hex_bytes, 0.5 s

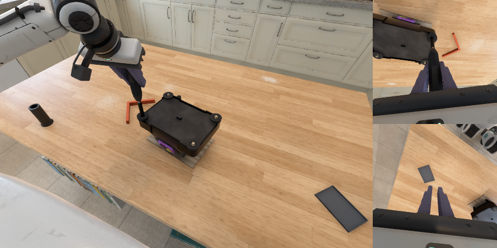R 403 281 104, 2 97 25, -100 0 8, 16. L -150 304 458, 10 86 49, -98 0 20, 28. Base. Head 25 47. Camera 569, 0 73 68, 100 0 0

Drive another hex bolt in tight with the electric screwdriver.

800800800800800800E0D74A61B523852808888DB6800800800800800
